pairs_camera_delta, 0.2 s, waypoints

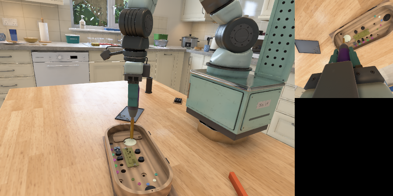R -45 6 562, -7 93 35, 1 35 -94, 34. Camera 370, 7 -94 -35

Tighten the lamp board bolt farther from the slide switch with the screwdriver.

position x=+0 y=+2 z=+2 rotation rx=-0.1 ry=+0.0 rz=+0.0 grip=-34
